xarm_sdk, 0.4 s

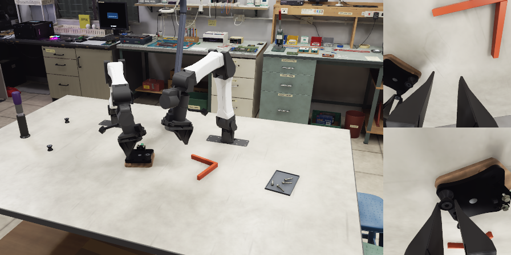R 418 -37 61, -3 27 -96, -99 -13 -1, 24. L 353 188 125, 15 -14 -98, 65 76 0, 40. Camera 1578 656 777, -86 -30 -41, -33 94 -1
right.set_servo_cartesian([418.3, -37.4, 60.9, -179.5, 15.9, -82.5])
right.set_gripper_position(267)
left.set_servo_cartesian([353.1, 188.1, 124.9, -179.9, 11.8, 139.1])
left.set_gripper_position(450)

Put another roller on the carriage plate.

right.set_servo_cartesian([418.2, -37.7, 57.2, -179.9, 15.6, -82.5])
right.set_gripper_position(221)
left.set_servo_cartesian([352.9, 188.0, 124.7, -179.8, 11.8, 139.1])
